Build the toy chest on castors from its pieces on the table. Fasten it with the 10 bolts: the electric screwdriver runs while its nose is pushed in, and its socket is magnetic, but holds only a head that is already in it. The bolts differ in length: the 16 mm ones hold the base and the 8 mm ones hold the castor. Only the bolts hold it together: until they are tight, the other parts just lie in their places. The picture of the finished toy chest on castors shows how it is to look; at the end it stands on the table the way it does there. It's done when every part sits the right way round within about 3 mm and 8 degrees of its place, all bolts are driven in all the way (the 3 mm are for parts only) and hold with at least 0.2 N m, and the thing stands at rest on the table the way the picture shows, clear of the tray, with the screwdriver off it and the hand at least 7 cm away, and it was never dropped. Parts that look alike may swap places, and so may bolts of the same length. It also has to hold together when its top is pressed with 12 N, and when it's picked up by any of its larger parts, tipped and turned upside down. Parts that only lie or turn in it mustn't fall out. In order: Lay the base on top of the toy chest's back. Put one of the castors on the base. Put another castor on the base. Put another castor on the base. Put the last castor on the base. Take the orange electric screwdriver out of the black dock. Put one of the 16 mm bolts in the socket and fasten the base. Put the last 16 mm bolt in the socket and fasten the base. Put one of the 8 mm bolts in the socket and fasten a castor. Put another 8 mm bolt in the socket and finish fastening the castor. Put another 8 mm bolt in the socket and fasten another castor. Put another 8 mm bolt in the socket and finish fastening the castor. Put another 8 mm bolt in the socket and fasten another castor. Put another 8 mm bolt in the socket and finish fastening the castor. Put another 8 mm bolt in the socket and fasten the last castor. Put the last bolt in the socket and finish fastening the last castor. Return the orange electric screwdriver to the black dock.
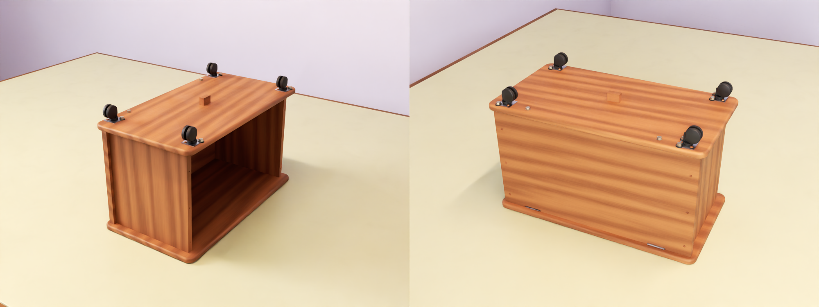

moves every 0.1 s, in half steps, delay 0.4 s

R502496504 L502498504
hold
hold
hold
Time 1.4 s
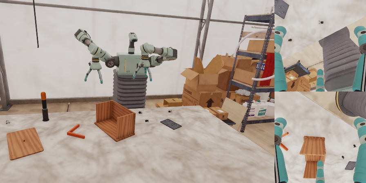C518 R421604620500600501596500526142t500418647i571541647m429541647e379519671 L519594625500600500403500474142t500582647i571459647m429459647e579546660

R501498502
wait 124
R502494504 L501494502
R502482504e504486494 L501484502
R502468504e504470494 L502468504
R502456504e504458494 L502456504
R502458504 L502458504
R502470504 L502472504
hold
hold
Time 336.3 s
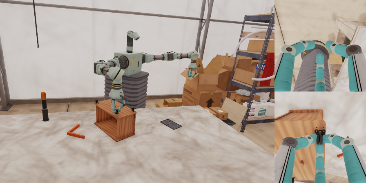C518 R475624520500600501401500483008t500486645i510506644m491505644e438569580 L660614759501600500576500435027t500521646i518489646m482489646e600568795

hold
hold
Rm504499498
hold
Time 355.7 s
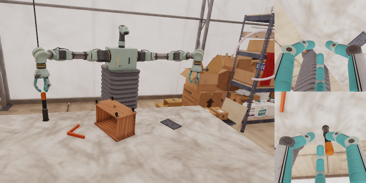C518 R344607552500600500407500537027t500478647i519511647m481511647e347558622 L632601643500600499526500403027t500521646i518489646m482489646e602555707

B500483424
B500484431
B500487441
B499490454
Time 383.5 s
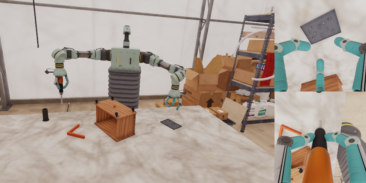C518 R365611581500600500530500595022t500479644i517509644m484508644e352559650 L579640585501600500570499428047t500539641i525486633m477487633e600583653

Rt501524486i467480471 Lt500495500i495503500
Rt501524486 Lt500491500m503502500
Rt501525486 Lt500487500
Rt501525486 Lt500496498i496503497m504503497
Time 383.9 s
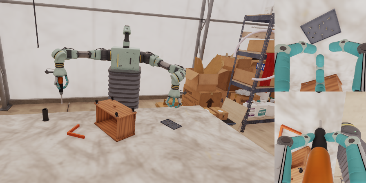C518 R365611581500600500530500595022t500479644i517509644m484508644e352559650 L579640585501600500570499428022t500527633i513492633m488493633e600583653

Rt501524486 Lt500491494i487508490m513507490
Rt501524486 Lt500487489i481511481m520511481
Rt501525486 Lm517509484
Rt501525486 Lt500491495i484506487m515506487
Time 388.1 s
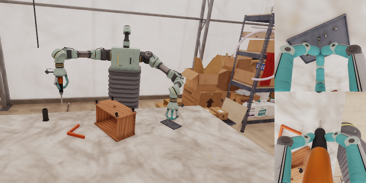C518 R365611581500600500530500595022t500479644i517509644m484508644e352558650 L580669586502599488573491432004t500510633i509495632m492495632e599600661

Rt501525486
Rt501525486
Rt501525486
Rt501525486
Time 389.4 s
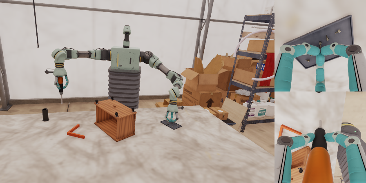C518 R365611581500600500530500595022t500479644i517509644m484508644e352558650 L580673586500599489573492432004t500510633i509495632m492495632e597602661

Rt501525486 L499510503
Rt501525486
Rt501525486 L502502504
Rt501525486
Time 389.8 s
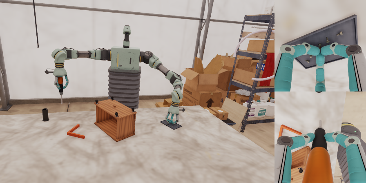C518 R365611581500600500530500595022t500479644i517509644m484508644e352558650 L580675586491600496572503430004t500510633i509495632m492495632e595602658

Rt501525486
Rt501525486 L501498502
Rt501525486
Rt501525486
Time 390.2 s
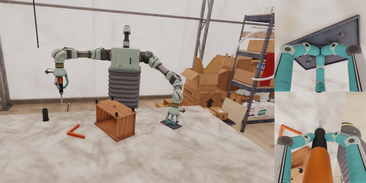C518 R365611581500600500530500595022t500479644i517509644m484508644e352558650 L580676586490599497571505430004t500510633i509495632m492495632e594603657

Rt501525486
Rt501525486 L499498503
Rt501525486 L499500503
Rt501525486
Rt501525486 L501502502
Rt501525486i467479470 L502502504
Rt501525486 L502504504
Rt501525486 Li500501500
Rt501525486 Lt500497500i498502500m503501500
Rt501525486 L501500502t500496501i497503501m504502501
Rt501525486 Lt500496501i497502501
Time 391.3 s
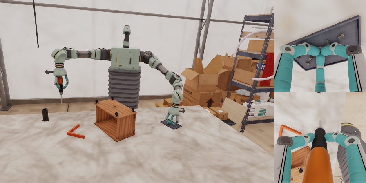C518 R365611581500600500530500595022t500479644i517509644m484508644e352558650 L580677586490599497571505430004t500510632i508495632m492495632e594603657

Rt501525486 L499502503t500500499i499501499m501501498
Rt501525486 Lt500498497i496502496m504503495
Rt501525486 L500502504i496503496
Rt501525486 Lt500497498m505503496
Rt501525486 Lm505503497
Rt501525486 L502500504
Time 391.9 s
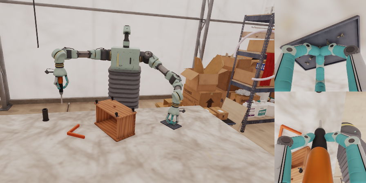C518 R365611581500600500530500595022t500479644i517509644m484508644e352558650 L580677585490599496571504430000t500507633i507495633m493496634e594603657

Rt501525486
Rt501525486
Rt501525486
Rt501525486 L501502502
Rt501525486
Rt501525486
Rt501525486 Lt500497499
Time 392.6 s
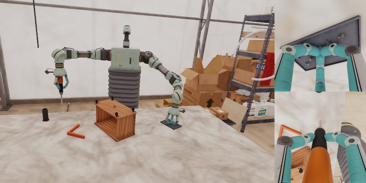C518 R365611581500600500530500595022t500479644i517509644m484508644e352558650 L580677586490599497571505430000t500508632i507496632m493496632e594603657

Rt501525486
Rt501525486
Rt501525486
Rt501525486 Le507472486
Rt501525486
Rt501525486
Rt501525486
Rt501525486
R508492503t501525486 L502500504
R517488504501498497500t501525486 L502498504
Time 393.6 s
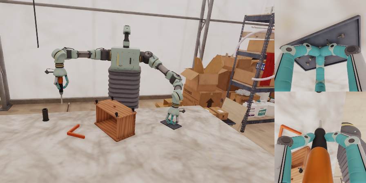C518 R365611581500600500530500595022t500479644i517509644m484508644e352559650 L580677586490599497571504430000t500507632i507495632m493496632e595601656

R539480505501496493500t501525486 L502488504
R563470506504494488500t501525486 L499476503
R590460508505494481500t501525486 L493458503498508501500i496504497
R612452509508492477500t501525486 L485442506496518502500
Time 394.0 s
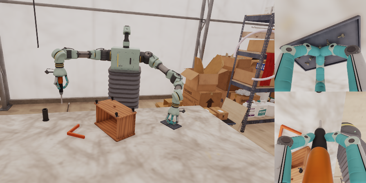C518 R365611581500600500530500595022t500479644i517509644m484508644e352559650 L580677586490599497571505430000t500507632i507495632m493496632e595599656

R627446508508490473500t501525486 L472432510493538505500
R634446509508488473500t501525486 L455426512490556506500
R636444510507488471500t501525486 L442426516486574508500
R637444512507490471500t501525486 L430430520483588507500
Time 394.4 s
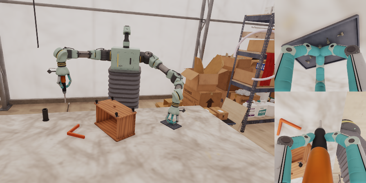C518 R372608581505600501528497596022t500479644i517509644m484508644e353558649 L580675586490599497571505430000t500507632i507495632m493496633e596598656

R636444515507490469500t501525486 L425432523480596508500
R635446513507490469500t501525486 L418434526477602507500
R634446514505488470500t501525486 L417434524475602508500
R635448513505488470500t501525486 L414434523474602506500
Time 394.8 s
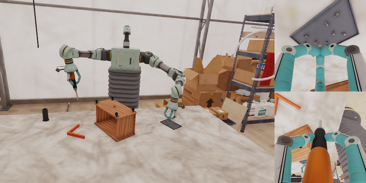C518 R392601582518598506522490597022t500479644i517509644m484508644e357556644 L574665587487599495552503415000t500508632i507496632m493496633e600593658

R635448513505488470500t501525486 L416432522473602507500
R638446514505490470500t501525486 L419430523470600506500
R638446514505490470500t501525486 L420428522467600505500
R638446514504492468500t501525486 L419428523467600503500
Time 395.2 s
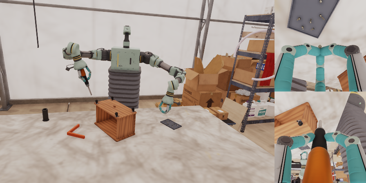C518 R413593584533594511515483598022t500479644i517509644m484508644e363556639 L562655590480598492504493400000t500508632i507496632m493496633e602589659

R637446512504492468500t501525486 L418428521464600502500
R636446510502492469500t501525486e577524455 L415428520464600502500i496503497
R634450509502490469500t501525486 L415430520462598503500
R629454509501492471500t501525486 L417430519460596502500
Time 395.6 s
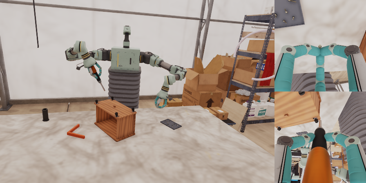C518 R434586586546587516506479598022t500479644i517509644m484508644e371557633 L550645593473596490454478414000t500508632i507496632m493496633e603585659

R617468510502494473500t501525486 L418434521457596501500
R605486513502496480500t501525486 L416432522454596500500
R587504516500496485500t501525486 L416430522454596500500
R569520519t501525486 L415426525454594498500
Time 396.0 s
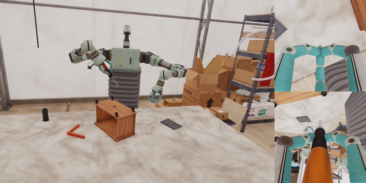C518 R455578587558579520498477597022t500479644i517509644m485508644e381560627 L537634595467593488419465453000t500507632i507496632m493496633e603581656

R549526519t501525486m529482476 L419430523454590498500
R533522517t501525486 L423436523456582499500
R518516512t501525486 L435446521462568498500
Rt501525486 L449460517471550499500
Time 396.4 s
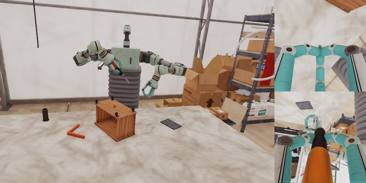C518 R472575589566571523492476597022t500479644i517509644m485508644e391564623 L525625598460590485408460506000t500507632i507496632m493496633e601577653

Rt501525486 L466472512480534500500
Rt501525486
Rt501525486i466480470 L491490504
Rt501525486
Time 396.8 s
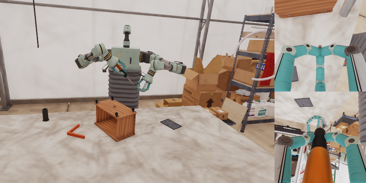C518 R479579591567570523491477597022t500479644i517509644m485508644e394569622 L513615601454587484421469553000t500507632i507495632m493496633e598574649

Rt501525486
Rt501525486
Rt501525486
Rt501525486
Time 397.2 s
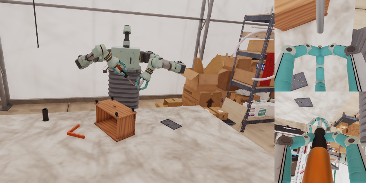C518 R480579591567570523491477597022t500479644i517509644m485508644e395569622 L509612602452586483430474566000t500507632i507495632m493496633e597572647

Rt501525486
Rt501525486
Rt501525486
Rt501525486
Rt501525486
Rt501525486
Rt501525485
Rt501525485
Rt501525485
Rt501525485i467479469
Rt501525485
Rt501525485m529483476
Rt501525485
Rt501525486
Rt501525486
Rt501525486
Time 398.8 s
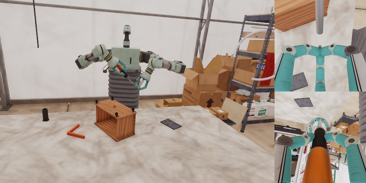C518 R480579591567570523491477597022t500479644i517508644m484508644e395569622 L509612602452586483430474567000t500507632i507495632m493496633e597572647

Rt501525485
Rt501525485
Rt500526484i468482474m532483474
R502500504
R507504506
R512512508502500499500i467482474
R517516510
R519518509
R517516510
R515514509
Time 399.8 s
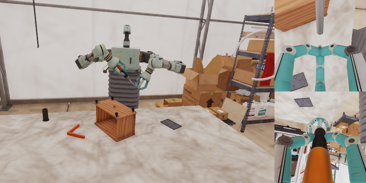C518 R480580591567570523491477597022t500479644i517509644m485508644e395570622 L509612602452586483430474567000t500507632i507495632m493496633e597572647

R510508509 L499496503
R507504506
R504502505
R504502505
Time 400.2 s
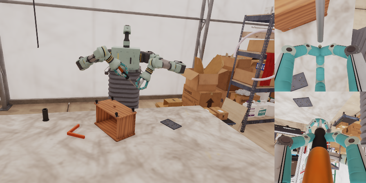C518 R483583592568570524491476597022t500479644i517509644m485508644e396572622 L509612602452586483430474566000t500507632i507495632m493496633e597572647

R505502507
R505502507
R505504507
R507504506 Lt500497498i495504496m506504495
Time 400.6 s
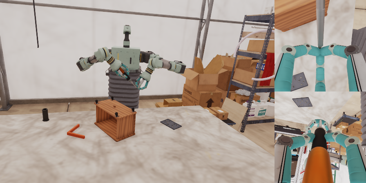C518 R484584593568570524491476597022t500479644i517509644m485508644e397573622 L509612602452586483430474566000t500507632i507495632m493496633e597572647

R507506506 Lt500496497m507504494
R508506508 Li494505495m508505493
R508506508 Lt500495497m509505493
R508508508 Li493506494m510506492
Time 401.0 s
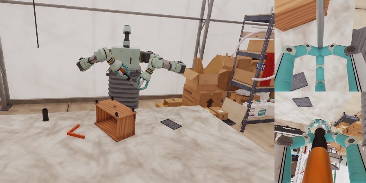C518 R485585593568570523491476597022t500479644i517509644m485508644e397574622 L509612602452586483430474566000t500507632i507495632m493496633e597572647

R508508508 Lt500494496i492507493m511506491
R508508508 Lm512507490
Lt500493495i491507492m513507489
R506506508 Li491508492m514507489
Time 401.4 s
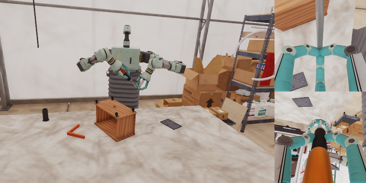C518 R486586593568570523491476597022t500479644i517509644m485508643e398574622 L510612602452586484430474566000t500507632i506495632m492495634e597573648

R503504507500498500500 Li490508491m514508488
Lt500492494i490509490m514508488
Li489509489m515509487
Lt500492493
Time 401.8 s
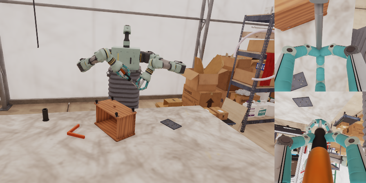C518 R486586593568569523491476597022t500479644i517509644m485508643e398575622 L510613602452586484430474566000t500507632i505495633m492495634e597573648

R505504507 Lt500491493i489510488
Re485464500 Li488510488m516509486
Lt500490492i487510487
L496492502
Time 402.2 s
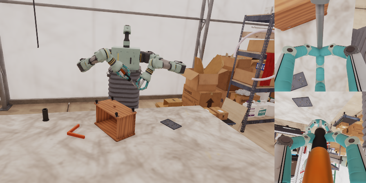C518 R486586594568570523491477597022t500479644i517509644m485508643e398575622 L510613602452586484430474566000t500507632i505495633m492495633e597573648

L499494503t500490491i487510486
L503498503t500490492
L506504504t500493494i490508490m512507490
L506504504t500497498i496503497m504503497
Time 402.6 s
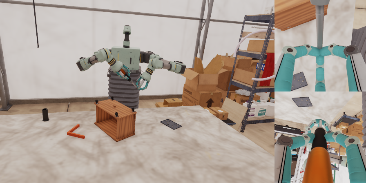C518 R487587594568570523490477597022t500479644i517509644m485508643e396572622 L510613602452586484430474566000t500506632i505494633m492495633e597573648

L506504504t500501500i501500500m499499500
L507506506t500502500i502499500m498499500
L512510508t500504500i503498500m497498500
L520520511t500505500i504497500m496498500
